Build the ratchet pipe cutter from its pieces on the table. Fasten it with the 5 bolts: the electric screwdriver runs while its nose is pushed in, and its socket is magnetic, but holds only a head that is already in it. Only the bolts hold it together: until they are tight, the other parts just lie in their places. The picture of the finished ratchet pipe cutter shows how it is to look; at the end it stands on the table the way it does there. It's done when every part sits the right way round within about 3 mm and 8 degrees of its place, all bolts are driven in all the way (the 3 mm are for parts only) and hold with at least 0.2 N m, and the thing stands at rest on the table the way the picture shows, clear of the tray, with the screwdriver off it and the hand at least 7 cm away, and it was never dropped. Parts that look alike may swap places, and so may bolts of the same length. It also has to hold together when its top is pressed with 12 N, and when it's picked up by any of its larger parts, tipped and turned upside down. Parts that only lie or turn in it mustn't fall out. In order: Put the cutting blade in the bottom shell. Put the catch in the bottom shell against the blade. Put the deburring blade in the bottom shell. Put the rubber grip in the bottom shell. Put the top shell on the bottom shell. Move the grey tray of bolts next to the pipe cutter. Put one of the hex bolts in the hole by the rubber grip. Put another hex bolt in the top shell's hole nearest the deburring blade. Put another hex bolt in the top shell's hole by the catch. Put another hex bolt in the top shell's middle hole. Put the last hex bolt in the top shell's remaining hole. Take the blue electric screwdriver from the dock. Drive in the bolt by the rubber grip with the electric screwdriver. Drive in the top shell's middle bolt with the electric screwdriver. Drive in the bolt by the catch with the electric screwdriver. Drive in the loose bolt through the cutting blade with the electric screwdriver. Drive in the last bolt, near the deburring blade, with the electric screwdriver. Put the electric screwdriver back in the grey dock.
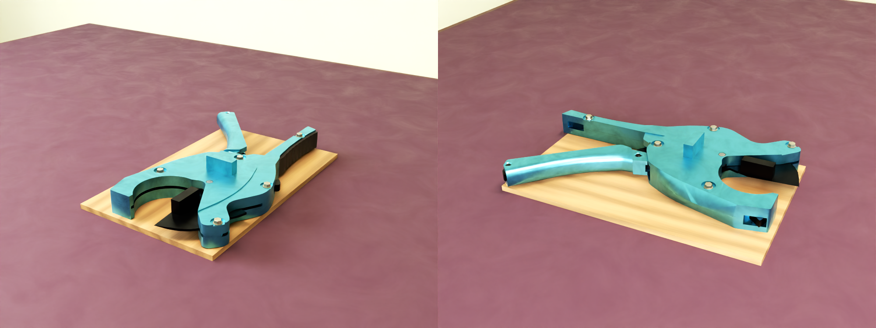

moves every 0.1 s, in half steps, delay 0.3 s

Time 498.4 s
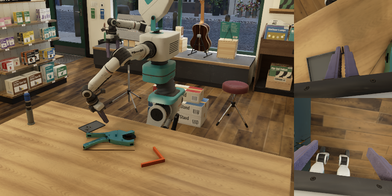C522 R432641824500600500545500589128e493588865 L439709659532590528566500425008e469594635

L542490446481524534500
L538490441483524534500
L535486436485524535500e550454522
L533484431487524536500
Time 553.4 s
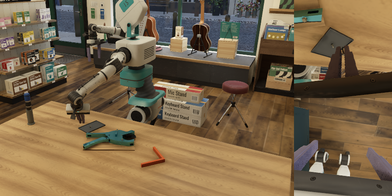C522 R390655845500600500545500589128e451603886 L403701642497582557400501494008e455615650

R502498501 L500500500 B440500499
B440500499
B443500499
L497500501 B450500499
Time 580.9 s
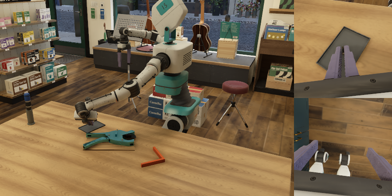C522 R456656812500600500546500589128e517605853 L414711656506572569600501491008e479642632

L540496486479560512500
L542496486481560513500
L540494487483558514500
L538494487486558517500
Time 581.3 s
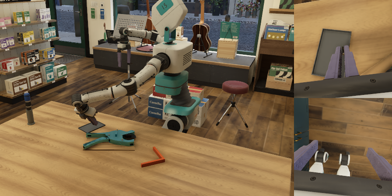C522 R456657812500600500546500589128e517605853 L422710653526583550588501452008e477639632

L540494487488558519500e509376492
L539494489491558520500
L540492487493556521500
L539494489495556522500
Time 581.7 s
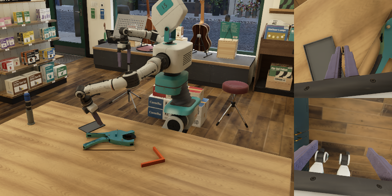C522 R456657812500600500546500589128e517605853 L431709650533591524557500418008e480625628

L537494489497558522500
L535492488500558521500
L538492487503558522500
L538494485505558523500
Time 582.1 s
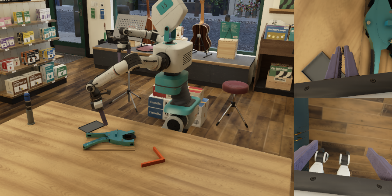C522 R456657812500600500546500589128e517605854 L439708648524597505517500401008e483600630

L540494486506558521500
L538496485508558519500
L538496487513558519500
L536494484514558517500
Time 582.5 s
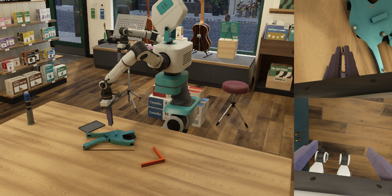C522 R456657812500600500546500589128e517605854 L448707645507600499473501404008e493585631

L537492482514558517500
L539494483517558514500
L539496483519558512500
L538496485520560510500
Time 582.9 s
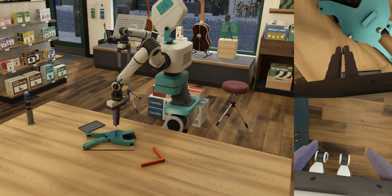C522 R456656812500600500546500589128e517605854 L456706641493599507435501424008e509581629

L540496487520560509500
L540494487522560505500
L538494487524560503500
L536494484523560501500
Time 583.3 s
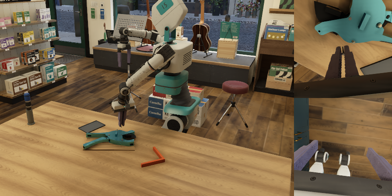C522 R456656812500600500546500589128e517605854 L464704638490596525409501459008e528590624

L535494484521560498500
L533494488520556496500
L531498489519550493500
L524506491514538494500
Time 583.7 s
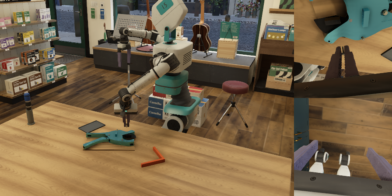C522 R456656812500600500546500589128e517605854 L473703635502590544400501503008e533601621

L517512493509526497500
L510514495504514499500
L504514495500506500500
L501512498
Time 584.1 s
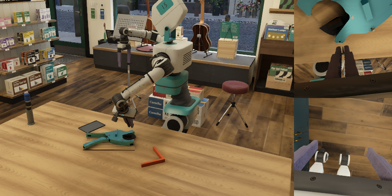C522 R456656812500600500546500589128e517605854 L479703633522583552408501539008e524608619

L500510500
hold
hold
hold
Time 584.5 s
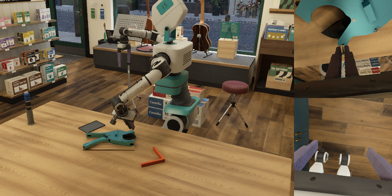C522 R456656812500600500546500589128e517605854 L480706632526581552411500545008e522609618

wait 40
L498502499
L497502501501500503500
L499502502
hold
hold
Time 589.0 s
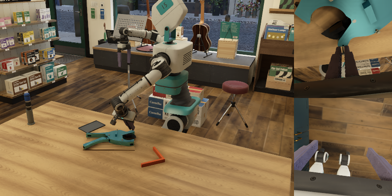C522 R456656812500600500546500589128e517605854 L480706632526582551411500545008e522610618

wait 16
L499500502
hold
L501500503
hold
hold
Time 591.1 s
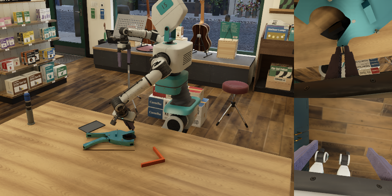C522 R456656812500600500546500589128e517605854 L480707632525582552411499545008e522610618

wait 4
R500502500 L500502500
R500510500 L500508500
R500514500e500516500 L498514499e500514500
R500510500
L500502500
